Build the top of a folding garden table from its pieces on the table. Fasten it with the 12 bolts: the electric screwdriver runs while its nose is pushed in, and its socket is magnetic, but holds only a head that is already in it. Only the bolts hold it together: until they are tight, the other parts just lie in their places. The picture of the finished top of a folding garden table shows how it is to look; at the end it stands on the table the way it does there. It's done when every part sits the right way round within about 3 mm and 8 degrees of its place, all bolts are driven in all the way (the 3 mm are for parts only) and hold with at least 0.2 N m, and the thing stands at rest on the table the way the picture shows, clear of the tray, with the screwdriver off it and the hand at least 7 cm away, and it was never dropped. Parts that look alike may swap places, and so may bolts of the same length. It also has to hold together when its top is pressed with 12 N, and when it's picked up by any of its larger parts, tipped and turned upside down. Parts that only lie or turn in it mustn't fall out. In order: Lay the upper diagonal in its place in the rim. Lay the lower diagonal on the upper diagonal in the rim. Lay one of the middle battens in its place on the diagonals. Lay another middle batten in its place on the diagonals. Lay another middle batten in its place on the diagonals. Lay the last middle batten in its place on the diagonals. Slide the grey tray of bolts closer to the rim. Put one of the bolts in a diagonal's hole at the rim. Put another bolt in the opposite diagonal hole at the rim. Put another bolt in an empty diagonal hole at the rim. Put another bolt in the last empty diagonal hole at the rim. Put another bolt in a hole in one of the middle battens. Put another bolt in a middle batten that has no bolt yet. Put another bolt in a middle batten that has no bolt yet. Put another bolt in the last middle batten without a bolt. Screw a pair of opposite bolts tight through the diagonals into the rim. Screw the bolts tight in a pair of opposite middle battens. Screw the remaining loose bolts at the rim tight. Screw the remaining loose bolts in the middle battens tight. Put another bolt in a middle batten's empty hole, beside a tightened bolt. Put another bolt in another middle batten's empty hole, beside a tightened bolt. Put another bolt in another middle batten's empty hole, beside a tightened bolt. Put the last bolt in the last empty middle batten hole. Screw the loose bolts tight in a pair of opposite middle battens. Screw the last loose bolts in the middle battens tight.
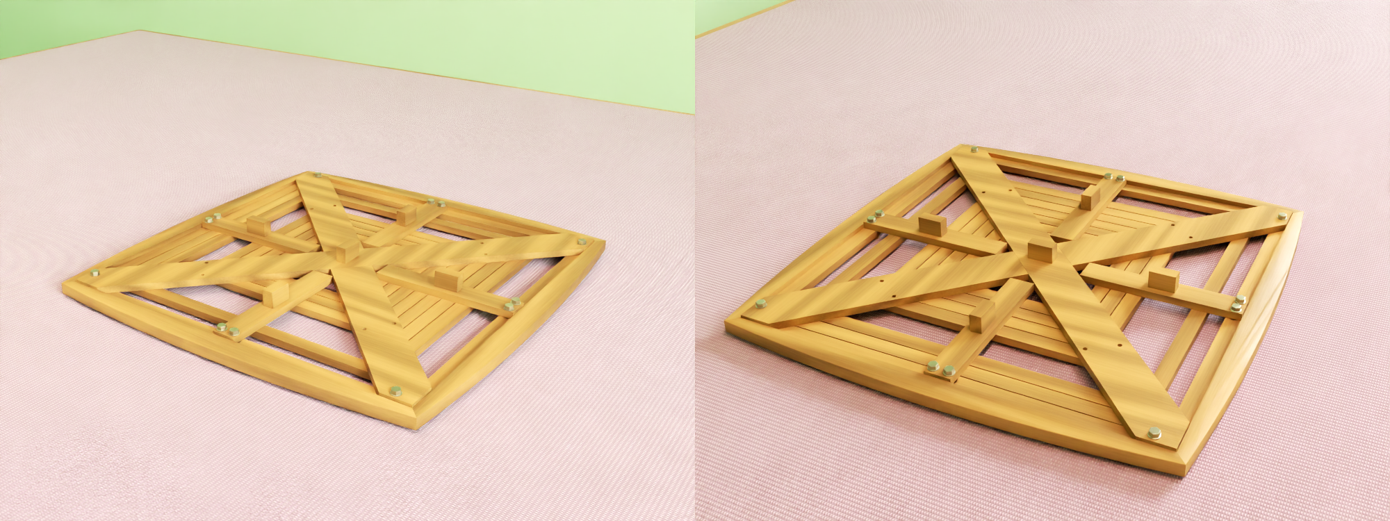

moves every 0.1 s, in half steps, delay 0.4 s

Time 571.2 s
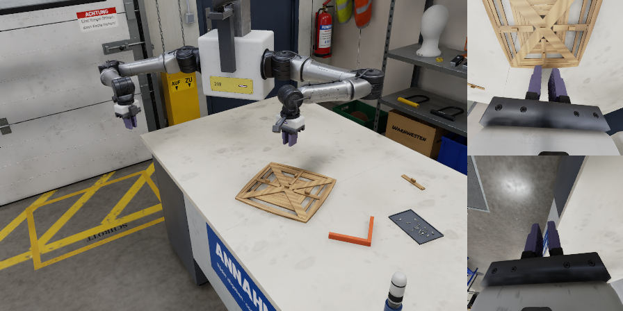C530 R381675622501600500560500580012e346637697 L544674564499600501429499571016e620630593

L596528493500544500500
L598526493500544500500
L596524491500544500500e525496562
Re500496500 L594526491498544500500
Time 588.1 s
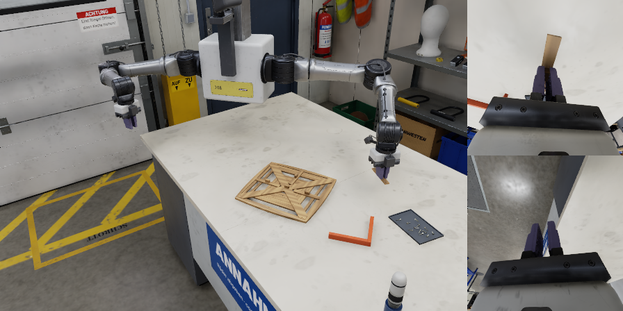C530 R382675622501600500560500580012e346637697 L624707551501600501599499512007e639635628

L406500481500520502500
L404498481500520500500
L404498481500520500500
L404498479500520500500e463494437
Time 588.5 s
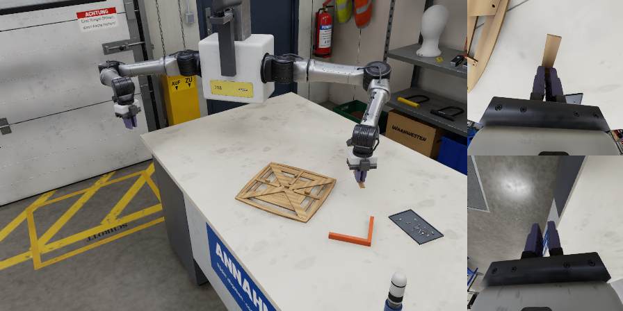C530 R381675622501600500560500580012e346637697 L603707547502600501600498496007e635634619

L404498479500518500500
L406498479500518500500
L406500481500520500500e451496437
Re500506500 L404498481500520500500
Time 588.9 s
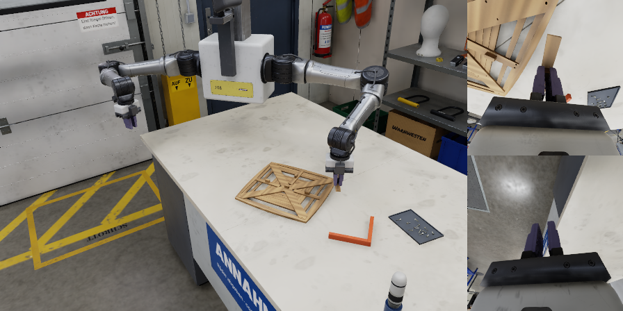C530 R381675622501600500560500580012e346637697 L582707544502600501598498481007e630635607

L404498479500520502500e441494437
Re500506500 L404500481500520500500
L406498479500518500500e435494443
L412506483500518500500
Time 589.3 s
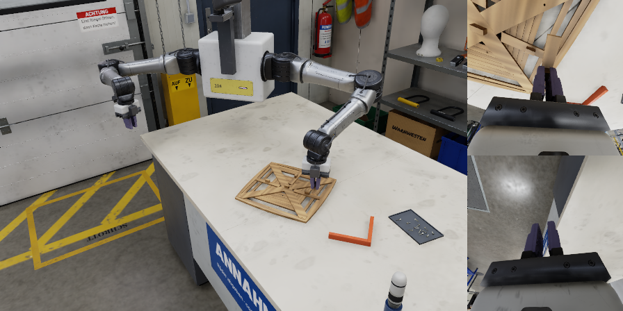C530 R381675622501600499560500580012e346636697 L558706539502600501594498465007e616634589

L424508483498516502500
L440518487500512500500
L464524493500508500500
L482528496
